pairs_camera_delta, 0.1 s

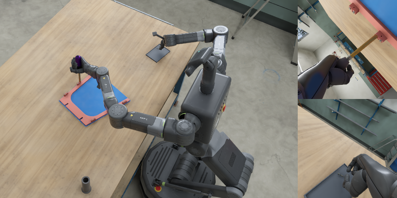R 79 -349 2257, -34 48 81, 27 -78 57, 0, tips 17 36 106, 18 58 108, 7 43 74, -10 41 66, -21 39 59. L -456 -178 1897, -99 9 -9, 12 72 -68, 0, tips 36 -63 103, 20 -35 71, 5 -34 71, -9 -30 66, -21 -29 65. Base. Camera 1631, 12 -58 -80

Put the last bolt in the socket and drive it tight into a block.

R: position x=+0 y=+0 z=+0 rotation rx=+0.0 ry=-0.1 rz=+0.0 thumb thumb_x=+0 thumb_y=+0 thumb_z=+0 index index_x=+0 index_y=+0 index_z=+0 middle middle_x=+0 middle_y=+0 middle_z=+0 ring ring_x=+0 ring_y=+0 ring_z=+0 little little_x=+0 little_y=+0 little_z=+1 | L: position x=-1 y=+2 z=+2 rotation rx=+0.0 ry=-0.3 rz=+0.2 thumb thumb_x=-1 thumb_y=-2 thumb_z=-1 index index_x=+1 index_y=-8 index_z=-14 middle middle_x=-1 middle_y=-9 middle_z=-14 ring ring_x=-1 ring_y=-12 ring_z=-11 little little_x=-1 little_y=-10 little_z=-18 | base forward=+0 left=+0 turn_left=+0.0
